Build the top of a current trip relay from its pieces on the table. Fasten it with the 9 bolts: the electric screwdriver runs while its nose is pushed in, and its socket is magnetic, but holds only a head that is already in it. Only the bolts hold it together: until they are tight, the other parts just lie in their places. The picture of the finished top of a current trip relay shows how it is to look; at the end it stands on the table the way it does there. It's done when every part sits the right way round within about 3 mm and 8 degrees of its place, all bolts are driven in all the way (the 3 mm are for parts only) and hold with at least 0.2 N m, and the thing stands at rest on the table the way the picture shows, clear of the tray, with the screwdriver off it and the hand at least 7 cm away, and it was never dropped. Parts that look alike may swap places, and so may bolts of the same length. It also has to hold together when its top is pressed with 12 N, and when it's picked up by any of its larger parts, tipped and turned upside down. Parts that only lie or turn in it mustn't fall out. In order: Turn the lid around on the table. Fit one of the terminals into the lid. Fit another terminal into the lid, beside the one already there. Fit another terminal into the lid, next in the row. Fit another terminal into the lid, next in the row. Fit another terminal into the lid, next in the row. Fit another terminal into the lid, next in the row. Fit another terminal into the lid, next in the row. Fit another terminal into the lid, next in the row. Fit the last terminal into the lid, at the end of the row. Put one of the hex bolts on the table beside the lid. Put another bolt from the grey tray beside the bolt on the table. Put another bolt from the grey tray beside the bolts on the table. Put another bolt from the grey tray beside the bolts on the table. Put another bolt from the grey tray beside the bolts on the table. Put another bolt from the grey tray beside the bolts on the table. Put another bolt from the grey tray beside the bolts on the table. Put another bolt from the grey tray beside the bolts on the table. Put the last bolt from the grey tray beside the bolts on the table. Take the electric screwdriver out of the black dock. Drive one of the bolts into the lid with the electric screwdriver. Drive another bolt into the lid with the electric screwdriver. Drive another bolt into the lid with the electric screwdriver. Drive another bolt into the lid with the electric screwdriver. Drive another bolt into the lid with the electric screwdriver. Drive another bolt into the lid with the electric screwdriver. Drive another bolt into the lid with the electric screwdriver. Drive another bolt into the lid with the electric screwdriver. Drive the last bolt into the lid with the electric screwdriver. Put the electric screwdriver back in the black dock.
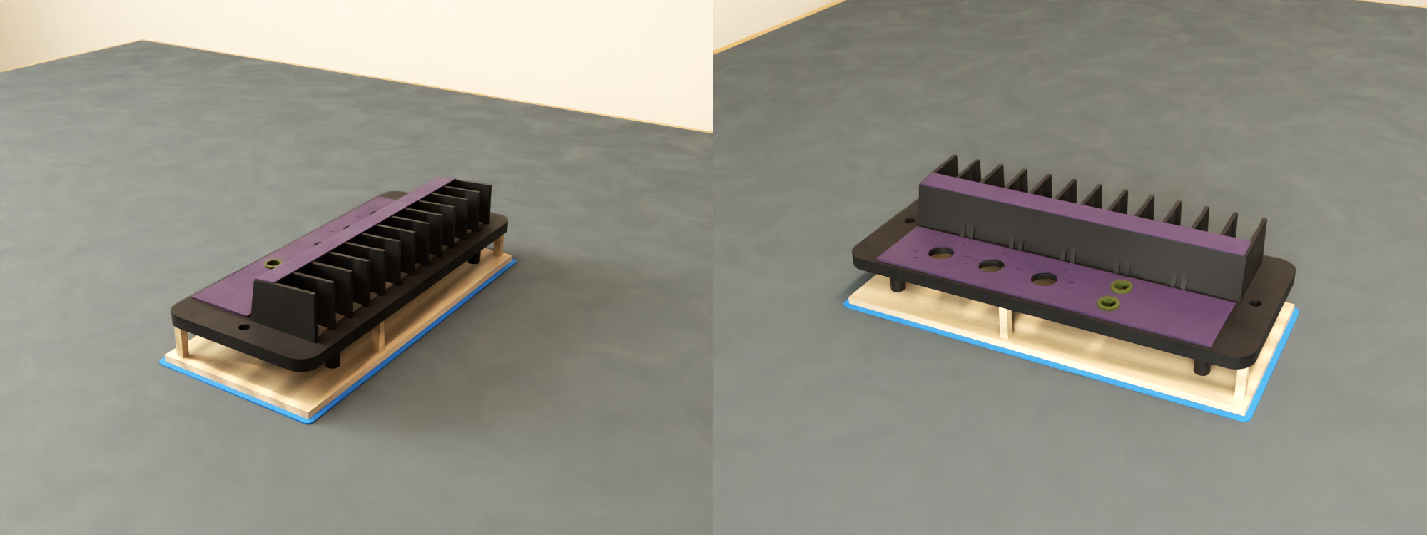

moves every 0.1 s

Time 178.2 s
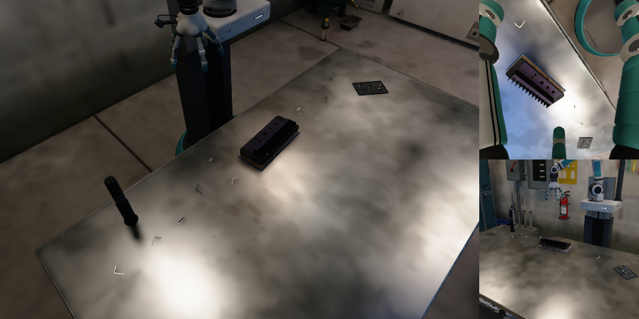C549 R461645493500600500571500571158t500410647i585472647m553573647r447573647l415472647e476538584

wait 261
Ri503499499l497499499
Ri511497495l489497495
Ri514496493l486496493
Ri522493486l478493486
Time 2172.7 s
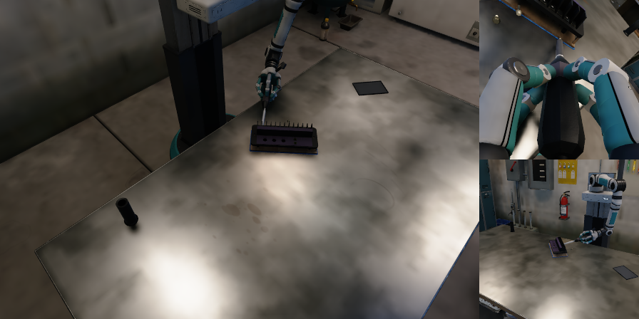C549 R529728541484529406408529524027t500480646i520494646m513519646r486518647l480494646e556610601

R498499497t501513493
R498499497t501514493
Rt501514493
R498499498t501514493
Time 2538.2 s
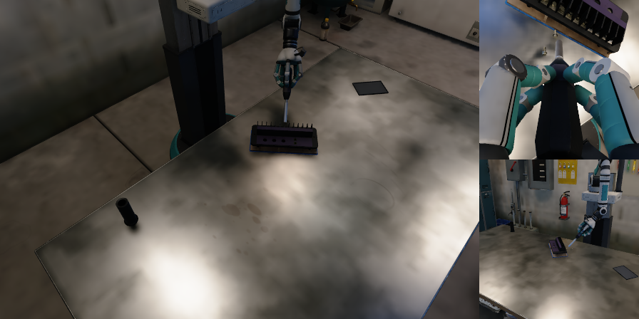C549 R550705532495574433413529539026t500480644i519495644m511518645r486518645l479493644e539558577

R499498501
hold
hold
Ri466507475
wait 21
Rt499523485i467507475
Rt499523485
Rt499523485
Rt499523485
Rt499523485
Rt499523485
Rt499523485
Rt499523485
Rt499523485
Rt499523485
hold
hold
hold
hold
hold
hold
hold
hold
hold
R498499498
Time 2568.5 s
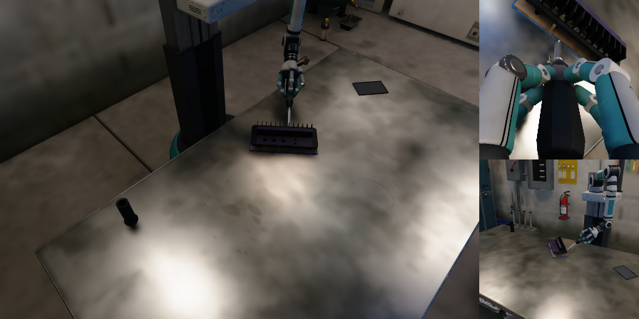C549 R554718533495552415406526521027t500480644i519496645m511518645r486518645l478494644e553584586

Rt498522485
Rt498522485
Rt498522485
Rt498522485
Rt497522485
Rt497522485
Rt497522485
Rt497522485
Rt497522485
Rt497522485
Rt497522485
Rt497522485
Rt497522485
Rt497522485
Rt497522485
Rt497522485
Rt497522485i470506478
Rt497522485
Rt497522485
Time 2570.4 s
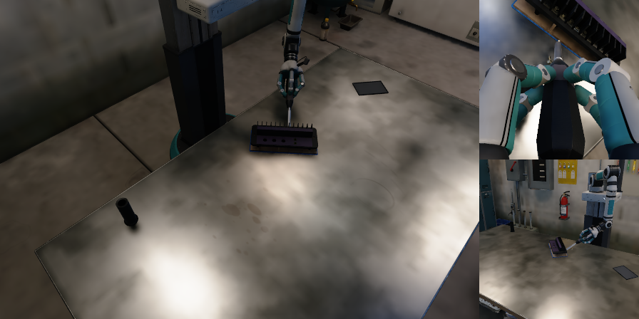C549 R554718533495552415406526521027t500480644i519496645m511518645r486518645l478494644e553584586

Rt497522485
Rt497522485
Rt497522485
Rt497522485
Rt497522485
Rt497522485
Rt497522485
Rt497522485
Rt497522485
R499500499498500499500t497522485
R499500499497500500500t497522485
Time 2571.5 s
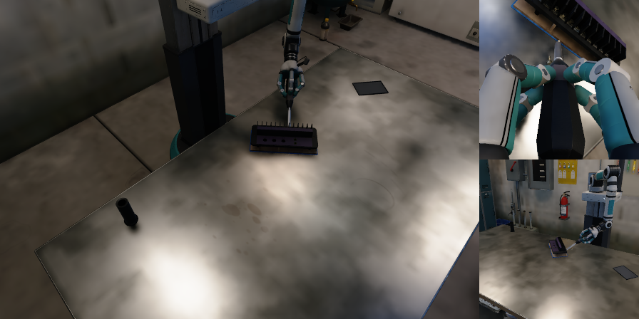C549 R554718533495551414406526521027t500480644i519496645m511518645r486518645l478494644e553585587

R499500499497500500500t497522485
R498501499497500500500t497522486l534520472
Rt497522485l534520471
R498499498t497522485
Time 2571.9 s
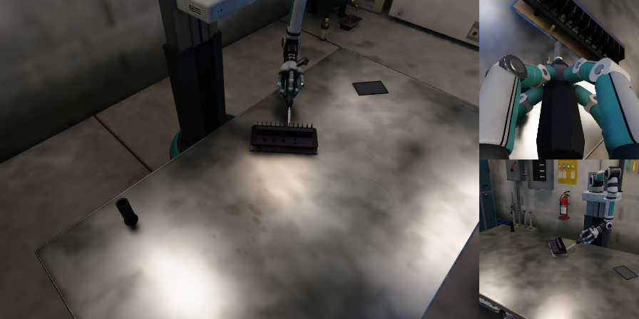C549 R554719533495549413406527520027t500480644i519496644m511518645r486518645l478494645e553587588

Rt497522485
Rt497522485
Rt497522485
Rt497522486l534520472
Rt497522486
Rt497522485
Rt497522485
Rt497522485
Rt497522486
Rt497522486
Rt497522486
Rt497522486
Rt497522485
Rt497522485
Rt497522485
Rt497522486
Rt497522486
Rt497522486
Rt497522485
Rt497522485
Rt497522486
Rt497522486
Rt497522486
Rt497522486
Rt497522485
Rt497522485
Rt497522486
Rt497522486
Rt497522486
Rt497522486
Rt497522486
Rt497522486
Rt497522486
Rt497522486
Rt497522486
Rt497522486
Rt497522486
Rt497522486
Rt497522486
Rt497522486
Rt497522486
Rt497522486
Rt497522486
Rt497522486
Rt497522486
Rt497522486
Rt497522486
Rt497522486
Rt497522486
R499498499t497522486
R499497501t497522486
R499496503t497522486
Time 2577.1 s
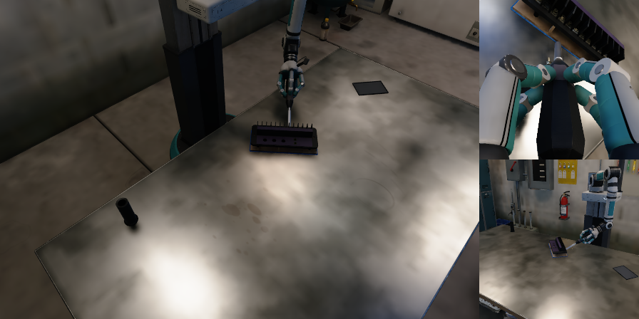C549 R554719533495549413406527520027t500480644i519496645m511518645r486518645l478493645e553586588

R499495505t497522486
R499493508501500500500t497522486l535520470
R499492510502500500500t497522486
R499492511503500499500t497522486
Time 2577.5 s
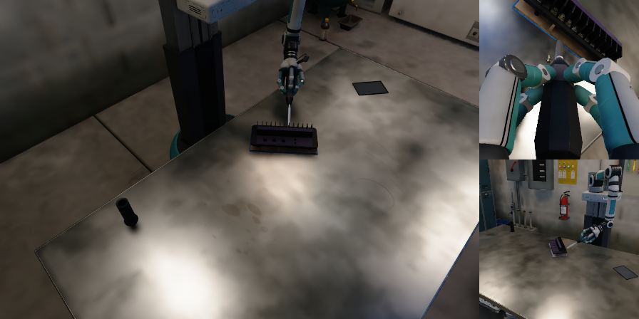C549 R554717535495550413406526520027t500480644i519496644m511518645r486518645l478493645e553583590

R499494511503500499500t497522486
R499495509502500500500t497522486
R500497506502500500500t497522486
R500498503t497522486
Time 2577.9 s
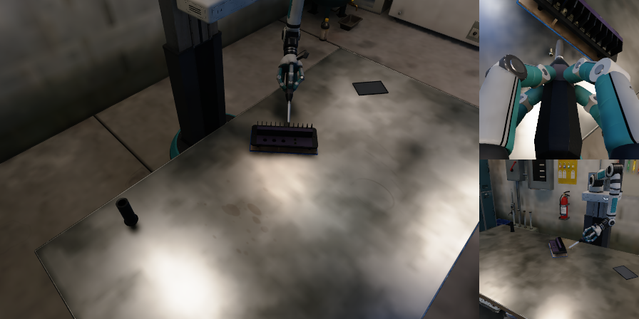C549 R554715539495553415406526521027t500480644i519496644m511518645r486518645l478493645e552580593

Rt497522486
Rt497522486
Rt497522486
Rt497522486
Rt497522486
Rt497522486
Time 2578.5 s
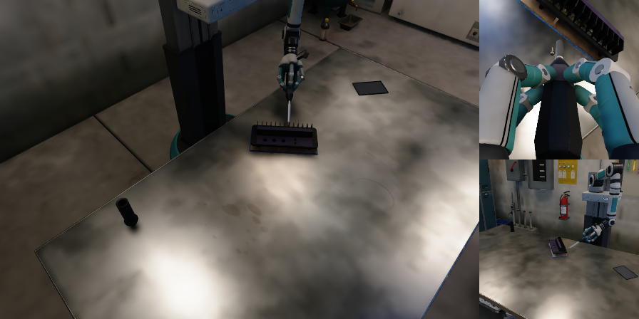C549 R554715540495554416406526522027t500480644i519496644m511518645r486518645l478493645e552580593

Rt497522486
Rt497522486
Rt497522486
Rt497522486
Rt497522486
Rt497522486
Rt497522486
Rt497522486i471506479m471470465
Rt497522486
Rt497522486
Rt497522486
Rt497522486
Rt497522486
Rt497522486
Rt497522486
Rt497522486
Rt497522486
Rt497522486
Rt497522486
Rt497522486r525469468
Rt497522486
Rt497522486
Rt497522486
Rt497522486
Rt497522486
Rt497522486
Rt497522486
Rt497522486
Rt497522486
Rt497522486
Rt497522486
Rt497522486
Rt497522486
Rt497522486
Rt497522486
Rt497522486
Rt497522486
R498496501t497521486
R498492500t497521486
R496488499t497522486
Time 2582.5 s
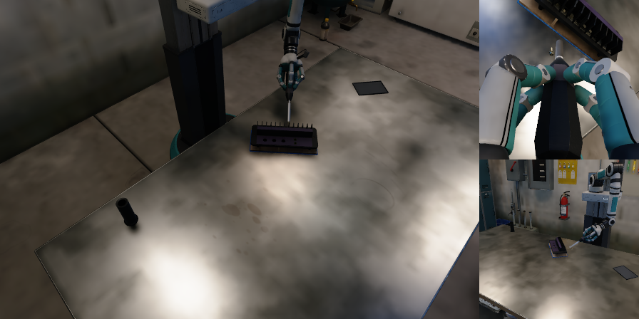C549 R554714540495554416406526522027t500480644i519496644m511518645r486518645l478493645e551579593

R493486498t497522486
R492479493504507494500t497522486
R492470483512518484500t497521486
R491465476517525477500t497521486
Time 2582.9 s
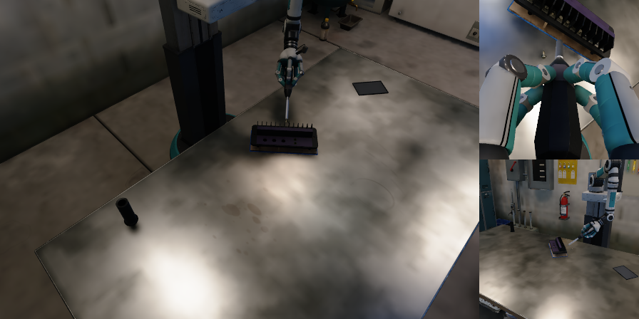C549 R551706537492561421412533535027t500480644i519496644m511518645r486518645l478493645e546566587

R487466474516526477500t497521486
R483469474514524479500t497522486
R480472474514522480500t497521486
R477475474514521480500t497521486l535520469
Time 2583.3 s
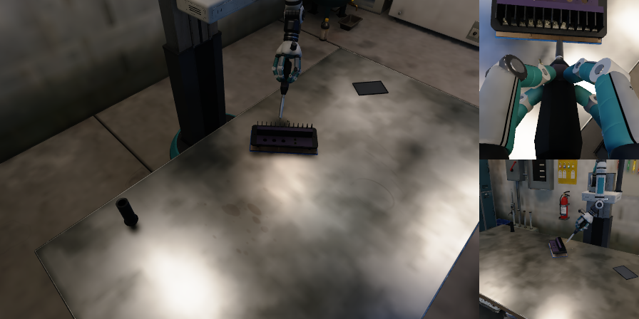C549 R545694526490581442444544570027t500480644i519496644m511518645r486518645l478493645e526545573

R474477474513521481500t497521486
R475481476511518484500t497521486r526469468
R480488479508513488500t497521486
R487494484505508492500t497521486
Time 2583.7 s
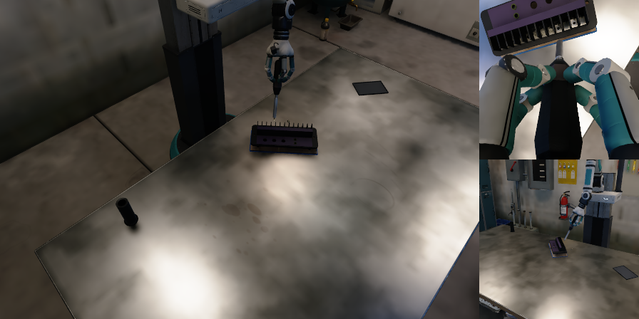C549 R536687516497591458475540588027t500480644i519496644m511518645r486518645l478494645e509535565

R493498489502504496500t497521486
R497499494501502499500t497521487
Rt497521487i471506480
Rt497521486l536520468
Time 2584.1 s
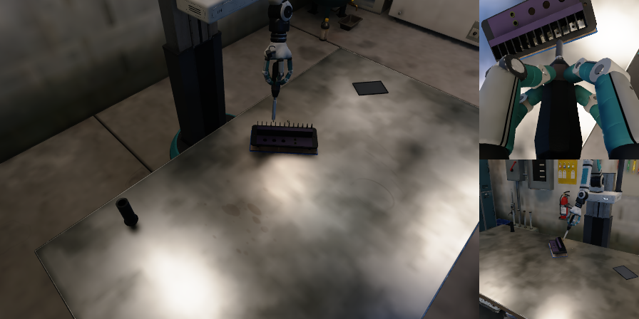C549 R534687513498592461480538590027t500480644i519496644m511518645r486518645l478494645e506535562

Rt497522486
Rt497522486l535520469
Rt497521487
Rt497521486
Rt497521486
Rt497521486
Rt497521486
Rt497521486
Rt497521486
Rt497521486
Rt497521486
Rt497521487
Rt497521487
Rt497521486
Rt497521486
Rt497521486
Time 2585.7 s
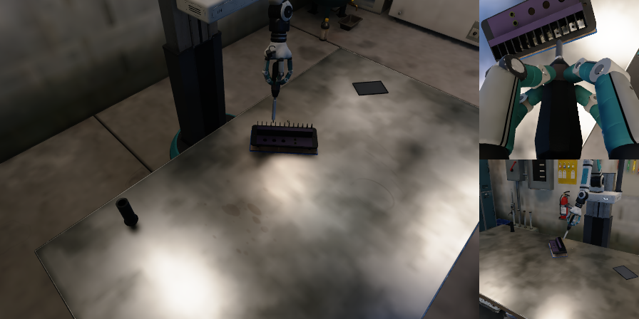C549 R534687513498592461480538590027t500480644i519496644m511518645r486518645l478494645e507535562

Rt497521487
Rt497521487
Rt497521486
Rt497521486
Rt497521486
Rt497521487
Rt497521487
Rt497521487
Rt497521486
Rt497521486m471471465r525468468
Rt497521486
Rt497521486
Rt497521486
Rt497521486
Rt497521486
Rt497521486
Rt497521486
Rt497521486
Rt497521486
Rt497521486
Rt497521486
Rt497521486
Rt497521486
Rt497521486
Rt497521486
Rt497521486
Rt497521486
Rt497521486
Rt497521486
Rt497521486
Rt497521486
Rt497521486
Rt497521486
Rt497521486
Rt497521486
Rt497521486
Rt497521486
Rt497521486
Rt497521486
Rt497521487
Rt497521487
Rt497521486
Rt497521486
Rt497521486
Rt497521487
Rt497521487
Rt497521487
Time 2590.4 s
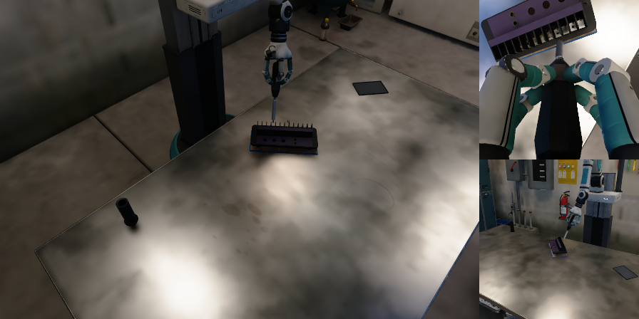C549 R534687513498592461480538590027t500480644i519496644m511518645r486518645l478493645e507535562

Rt497521486
Rt497521486
Rt497521486
Rt497521486
Rt497521487
Rt497521487
Rt497521487
Rt497521486
Rt497521486
Rt497521486
Rt497521487i471505480
Rt497521487
Rt497521487
Rt497521486
Rt497521486
Rt497521486
Rt497521486
Rt497521486
Rt497521487
Rt497521487
Rt497521487
Rt497521486
Rt497521486
Rt497521486
Rt497521486
Rt497521486
Rt497521487
Rt497521487
Rt497521487
Rt497521486
Rt497521486
Rt497521486
Rt497521486
Rt497521486
Rt497521486
Rt497521486
Rt497521486
Rt497521486
Rt497521486
Rt497521486
Rt497521486
Rt497521486
Rt497521486
Rt497521486
Rt497521486
Rt497521486
Rt497521487
Rt497521487
Rt497521486l535521468
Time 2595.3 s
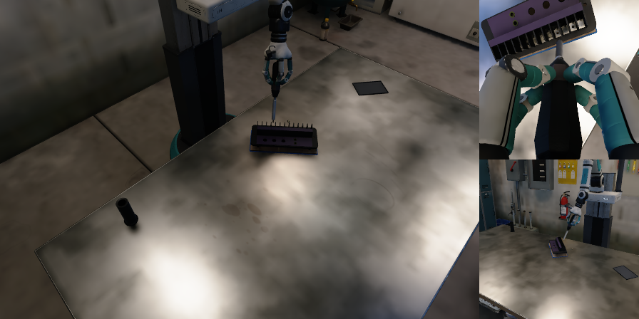C549 R534687513498592461480538590027t500480644i519496644m511518645r486518645l478494645e507535562

Rt497521486
Rt497521486
Rt497521486l535520469
Rt497521486
Rt497521487
Rt497521486l535520468
Rt497521486
Rt497521486
Rt497521487
Rt497521487
Rt497521486
Rt497521486
Rt497521486
Rt497521487
Rt497521487
Rt497521487
Rt497521486
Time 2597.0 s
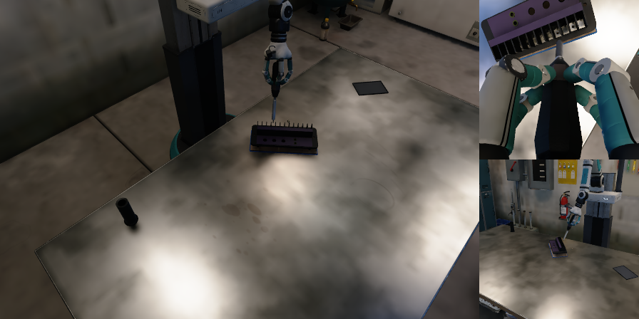C549 R534687513498592461480538590027t500480644i519496644m511518645r486518645l478493645e507535562

R498501497t497521486
R498503494t497521487
R498504491t497521487m470471465
R497504490t497521487
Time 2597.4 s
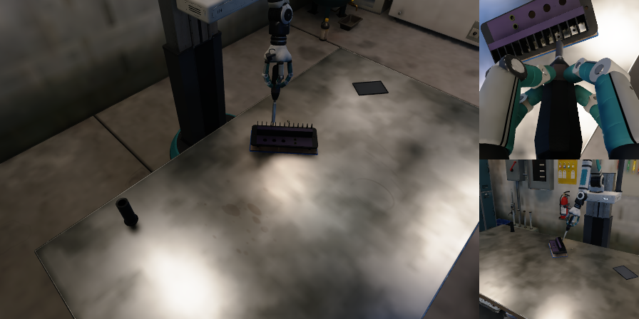C549 R534689510498592461480538590027t500480644i519496644m511518645r486518645l478493645e507536560

R497504492t497521487
R498504494t497521487l535520469
R499503497t497521486
R498502499t497521487
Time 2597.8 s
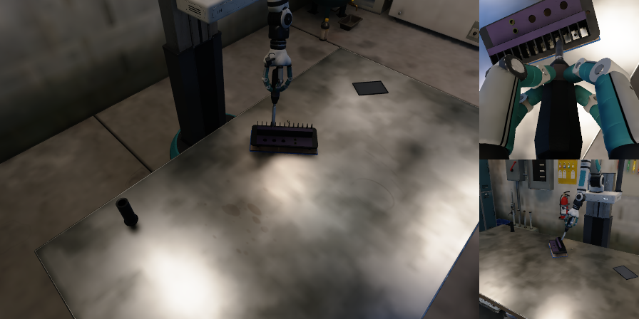C549 R534691507498592461480538590027t500480644i519496644m511518645r486518645l478493645e508538558

R498501500t497521486
R499501501t497521487
R500500502t497521487
R499500504t497521487
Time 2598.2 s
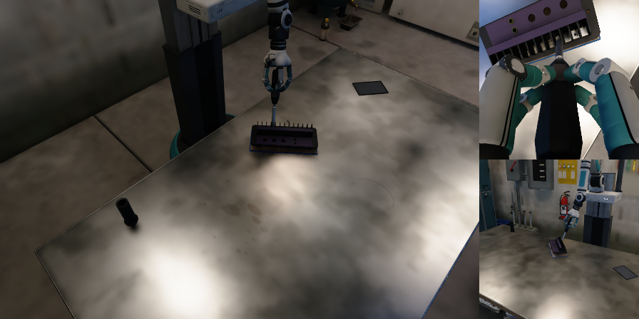C549 R534692508498592461480538590027t500480644i519496644m511518645r486518645l478493645e509539557

R498499502502500499500t497521487
R498497498504500499500t497521486
R497496494505500500500t497521487r526468467l535521468
R497496492506500500500t497521486
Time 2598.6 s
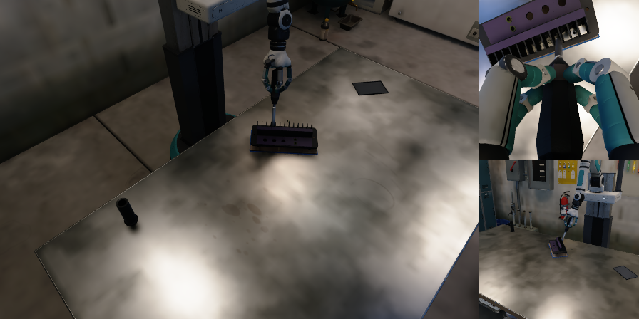C549 R534691507498594466480533592027t500480644i519496644m511519645r486518645l478494645e507539556

R497496491507500499500t497521487i472506481r525468467l535520469
R497496490508500499500t497521487r525468468
R497496489508500499500t497521487
R497497488508500499500t497521487
